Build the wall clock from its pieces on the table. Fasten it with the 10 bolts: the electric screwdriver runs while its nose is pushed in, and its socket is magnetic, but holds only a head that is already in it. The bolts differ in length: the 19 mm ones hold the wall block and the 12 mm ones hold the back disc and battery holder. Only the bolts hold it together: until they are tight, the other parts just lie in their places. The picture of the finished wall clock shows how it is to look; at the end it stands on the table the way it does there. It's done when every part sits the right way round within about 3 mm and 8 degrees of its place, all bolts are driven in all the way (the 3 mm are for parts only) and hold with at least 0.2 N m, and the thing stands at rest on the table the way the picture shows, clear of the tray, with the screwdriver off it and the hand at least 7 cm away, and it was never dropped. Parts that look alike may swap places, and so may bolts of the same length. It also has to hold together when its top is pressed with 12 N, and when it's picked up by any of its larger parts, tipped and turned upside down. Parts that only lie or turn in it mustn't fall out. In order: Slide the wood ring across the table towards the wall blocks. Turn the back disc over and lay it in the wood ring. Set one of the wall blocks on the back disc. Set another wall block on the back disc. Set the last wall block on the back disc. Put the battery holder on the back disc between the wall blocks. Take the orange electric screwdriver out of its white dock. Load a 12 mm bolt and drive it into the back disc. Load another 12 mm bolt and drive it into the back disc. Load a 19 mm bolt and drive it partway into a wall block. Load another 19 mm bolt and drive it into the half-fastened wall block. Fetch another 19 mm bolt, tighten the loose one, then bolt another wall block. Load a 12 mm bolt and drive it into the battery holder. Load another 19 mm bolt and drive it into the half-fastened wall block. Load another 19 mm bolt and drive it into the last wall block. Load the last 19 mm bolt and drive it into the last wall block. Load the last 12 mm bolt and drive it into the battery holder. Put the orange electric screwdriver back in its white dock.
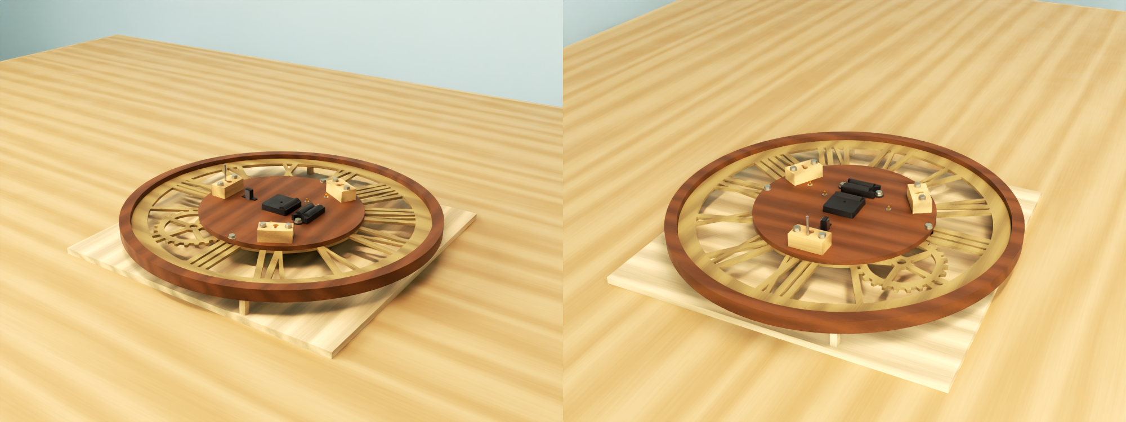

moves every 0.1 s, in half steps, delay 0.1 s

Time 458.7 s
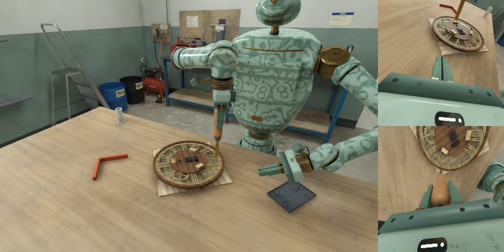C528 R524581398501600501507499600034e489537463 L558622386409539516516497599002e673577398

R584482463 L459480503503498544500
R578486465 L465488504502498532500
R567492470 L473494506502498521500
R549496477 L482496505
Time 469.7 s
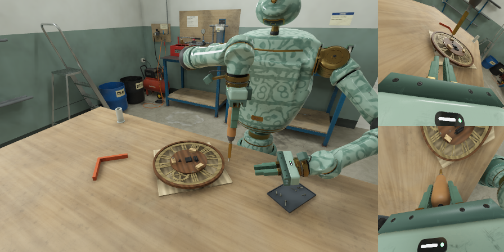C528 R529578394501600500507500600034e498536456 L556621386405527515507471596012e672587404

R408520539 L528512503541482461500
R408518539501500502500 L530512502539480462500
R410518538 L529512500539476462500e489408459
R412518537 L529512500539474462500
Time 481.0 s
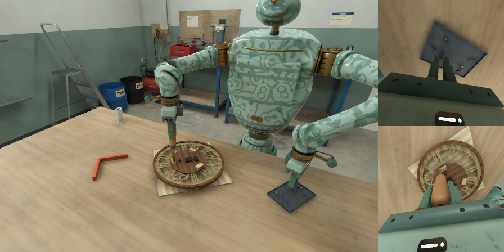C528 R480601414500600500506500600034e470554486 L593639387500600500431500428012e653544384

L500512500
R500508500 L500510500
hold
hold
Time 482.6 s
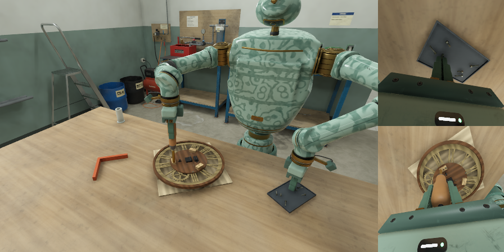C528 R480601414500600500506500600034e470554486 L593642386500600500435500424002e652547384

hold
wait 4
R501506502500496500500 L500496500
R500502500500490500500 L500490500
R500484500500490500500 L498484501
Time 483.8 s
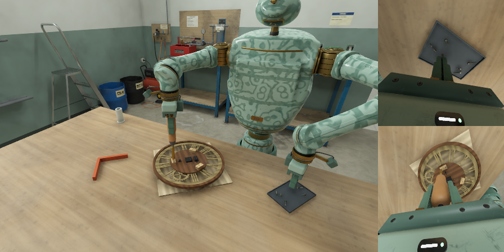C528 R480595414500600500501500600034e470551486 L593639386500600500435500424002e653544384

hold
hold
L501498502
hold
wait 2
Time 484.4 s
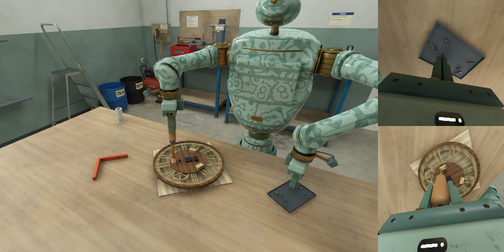C528 R480595414500600500501500600034e470551485 L593639386500600500435500424002e653544384

hold
R501496504
R498494511
R494498521
R494504528
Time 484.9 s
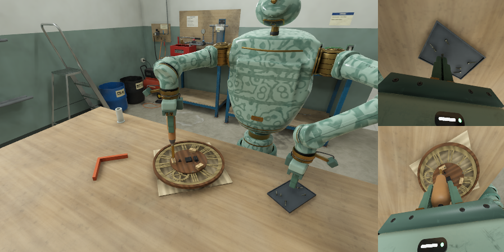C528 R479595416500600500501500600034e469551488 L593639386500600500435500424002e653544384

R497508524
R500508514
R500504507
R501500504
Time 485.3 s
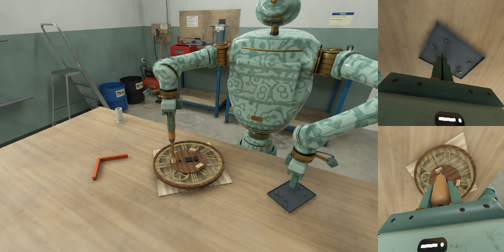C528 R479597420500600500501500600034e468552491 L593639386500600500435500424002e653544384

hold
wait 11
R500498500
R500504500
R501508502
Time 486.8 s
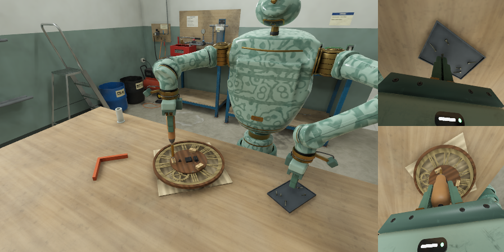C528 R478597420500600500501500600034e468552491 L593639386500600500435500424002e653544384

R503508501
R502504499
R500502500
R501502502500514500500
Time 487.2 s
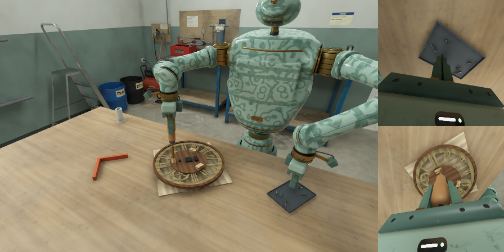C528 R478599420500600500501500600034e468553491 L593639386500600500435500424002e653544384

R500502500500550500500
R500502500500580500500
R501502502500592500500
R501502502500592500500
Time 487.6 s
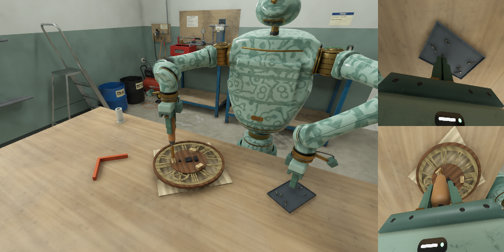C528 R478599420500600500542500591034e467550491 L593639386500600500435500424002e653544384

R501502502500592500500
R502502503500592500500
R501502504499592498500
R498498501501564497500
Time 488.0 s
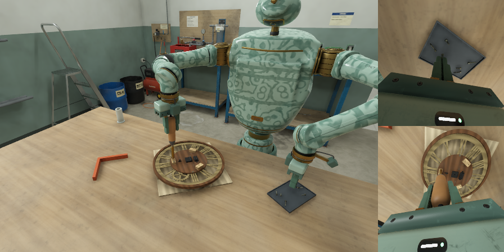C528 R478599420499600499590501543034e467546492 L593639386500600500435500424002e653544384

R500498500502492499500
R500498500502432499500
R502498503500410500500
R501498502500408500500
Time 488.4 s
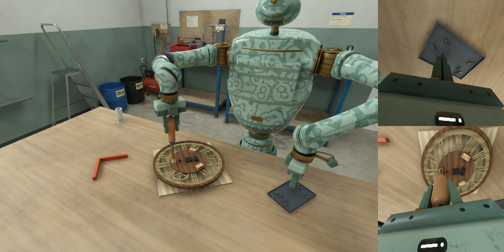C528 R478599420500600500583500555034e467548492 L593639386500600500435500424002e653544384

R501498502500408500500
R501500502500408500500
R500498500500408500500
R500498500500422500500
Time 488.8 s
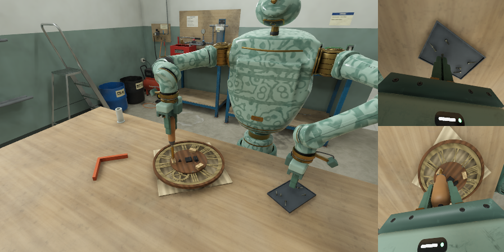C528 R478599420500600500537500593034e467551492 L593639386500600500435500424002e653544384

R500498500500458500500
hold
R501498502498498501500
hold
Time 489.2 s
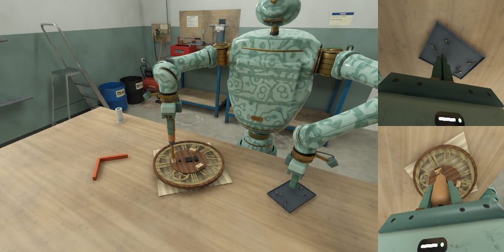C528 R478599420501600501501499600034e468553491 L593639386500600500435500424002e653544384

hold
hold
hold
hold
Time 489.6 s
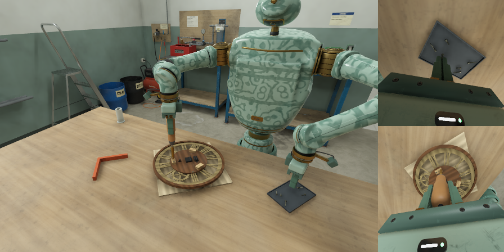C528 R478599420500600500501500600034e468553491 L593639386500600500435500424002e653544384

hold
hold
hold
hold
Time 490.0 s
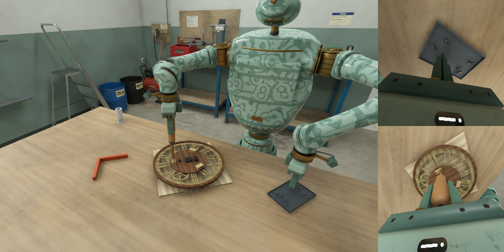C528 R478599420500600500501500600034e468553491 L593639386500600500435500424002e653544384

hold
hold
R501500502
R501504502
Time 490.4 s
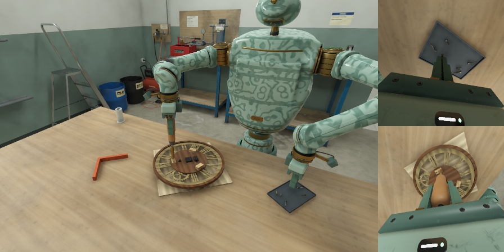C528 R478599420500600500501500600034e468553491 L593639386500600500435500424002e653544384

hold
R500504500
R500504500
hold
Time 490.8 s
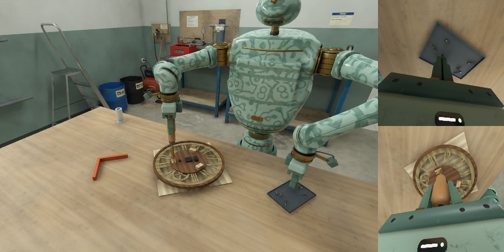C528 R478600420500600500501500600034e468553491 L593639386500600500435500424002e653544384

hold
hold
R500506500
R500508500
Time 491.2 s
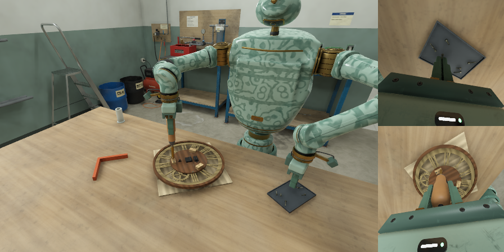C528 R478600420500600500501500600034e468553491 L593639386500600500435500424002e653544384

hold
hold
R501506502
hold
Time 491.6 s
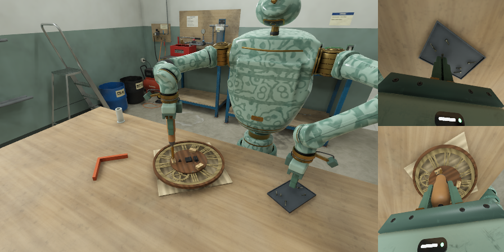C528 R478600420500600500501500600034e468553491 L593639386500600500435500424002e653544384

R500508500
hold
hold
hold
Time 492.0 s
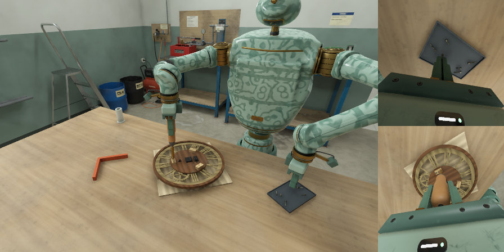C528 R478600420500600500501500600034e468554491 L593639386500600500435500424002e653544384

hold
R501506502
hold
R500508500
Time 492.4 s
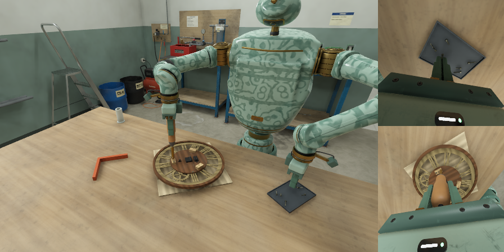C528 R478601420500600500501500600034e468554491 L593639386500600500435500424002e653544384

hold
R500506500
hold
hold
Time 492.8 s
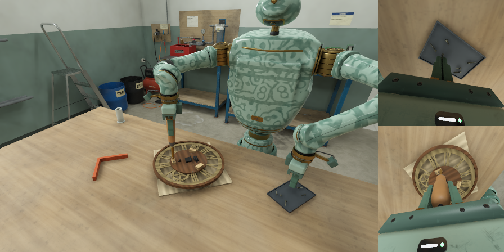C528 R478601420500600500501500600034e468554491 L593639386500600500435500424002e653544384

R501508502
hold
hold
R500506500
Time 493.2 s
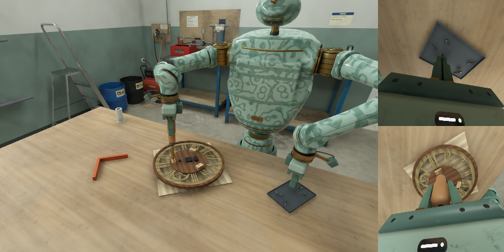C528 R478601420500600500501500600033e468554491 L593639386500600500435500424002e653544384

hold
R500508500
hold
hold
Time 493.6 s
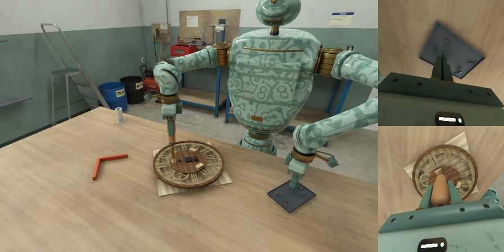C528 R478601420500600500501500600034e468554491 L593639386500600500435500424002e653544384

hold
R500504500500498500500
R500502500500492500500
R503488501500490500500
R503464501
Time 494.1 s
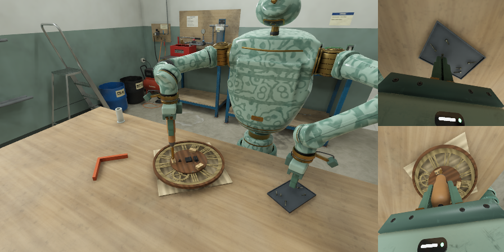C528 R478600420500600500497500600034e468553491 L593639386500600500435500424002e653544384

R503458501
R504472502
hold
hold
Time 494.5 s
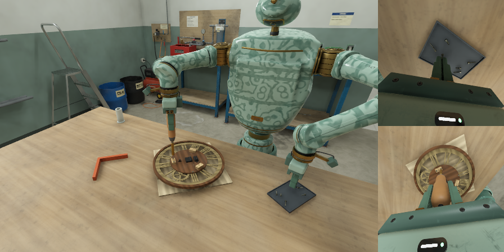C528 R479595420500600500496500600034e468550491 L593639386500600500435500424002e653544384

hold
hold
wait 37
R501490502 L500492500501502502500
R503482501 L498486501501506504500
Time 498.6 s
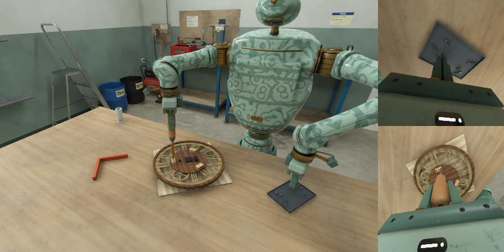C528 R479595420500600500496500600034e468550491 L593639386500600500435500424002e653544384

R509474499 L495482503501516509500
R516472494 L488480503500526514500
R526472488 L479482502500538522500
R535474484 L475484502499546527500
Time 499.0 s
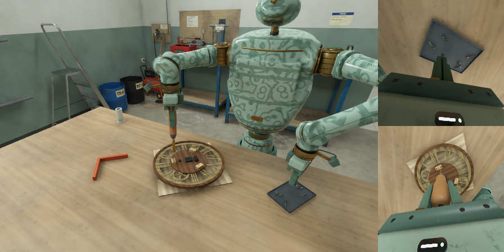C528 R481590419500600500496500600034e468547488 L590635387491600501424494435002e658543385

R544480480 L472486502497550531500e529502507
R550486478 L468488502493552533500
R552488477 L468490502489552534500
R552488477 L468492502487550535500
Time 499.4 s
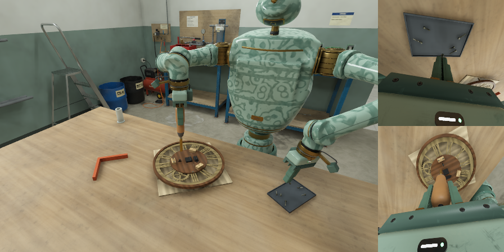C528 R491586414500600500496500600034e472544482 L584632387470595505409473468002e664544386

R550486478 L468490502484550534500
R550486478 L468488502481548537500
R551488476 L469488501478546536500e516514506
R553490474 L471488500476544536500
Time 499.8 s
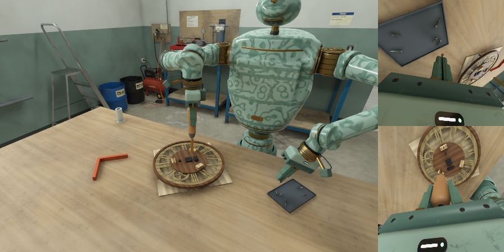C528 R502584409500600500496500600034e477541475 L577630387449586508415448507002e668548388

R553488474 L469488501474542537500
R552488477 L469488501471542539500
R552488477 L471488500468540538500
R552490480 L469486501465536538500
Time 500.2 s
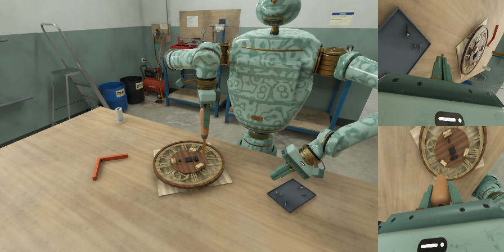C528 R512583404500600500496500600034e482539469 L571628386433573511435435540002e670552389

R552488480 L469486501463534539500
R552488480 L471486503463532539500
R552488477 L471486503461530538500
R552488477 L471484503459526539500
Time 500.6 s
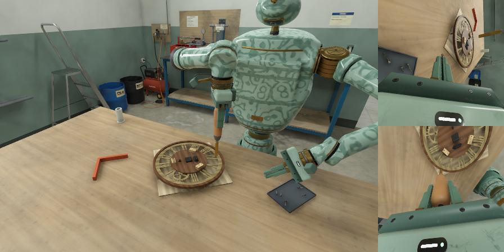C528 R524581398500600500496500600034e491536460 L564625386417553514472438573002e674569395

R551486476 L471484503457524541500
R551486476 L472484502455520540500
R551486476 L475486502453518541500
R550488478 L475486502455514540500
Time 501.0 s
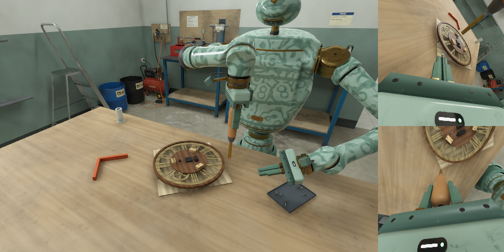C528 R534579393500600501496499600034e499535456 L558623386407535515499458591002e674582401

R546490479 L472486502457510536500
R540494478 L469488504462508533500
R532500483 L470492506471506524500
R523504492 L474496505481502515500
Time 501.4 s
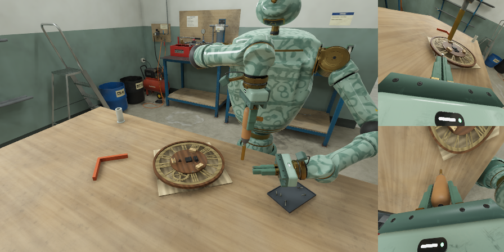C528 R545577388500600501496499600034e511533450 L551620386402512516515493599002e666598411

R514506496 L482498505490500507500
R506506498 L487498506497500502500
hold
L498500501
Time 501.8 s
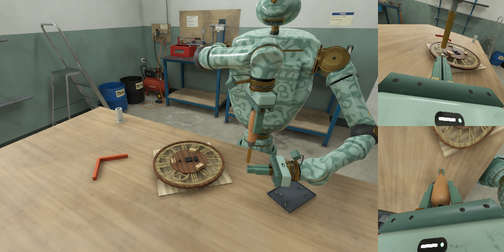C528 R548579386500600500496500600034e512534449 L548620387402508516516500599002e664600412

hold
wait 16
R501498502
R501502502
R502508503
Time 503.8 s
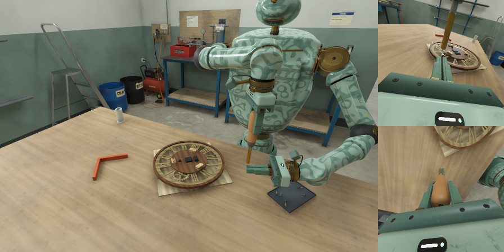C528 R548579386500600500496500600034e512535449 L548620387402508516516500599002e663600412

R502510503
R501510504
R501508504
R501506502
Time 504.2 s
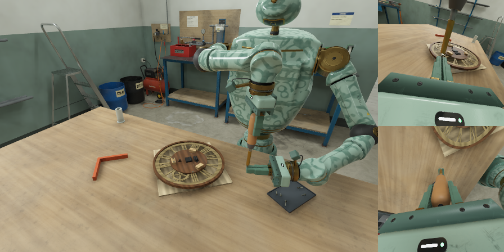C528 R548582387500600500496500600034e511536449 L548620387402508516516500599002e663600412

R501504502
R501502502500514500500
R500502500500550500500 L498494501
R502500499500580500500
